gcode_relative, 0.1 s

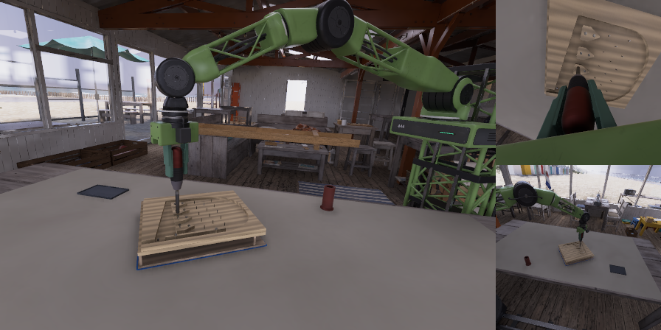R 1144 199 173, 0 1 -100, -83 -56 0, 32. Base. Camera 1117 843 379, -24 -93 -26, -97 24 5

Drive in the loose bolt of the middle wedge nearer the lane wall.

G91 G1 X0.1 Y1.3 Z-0.5 A0.0 B0.0 C0.0 S0.0
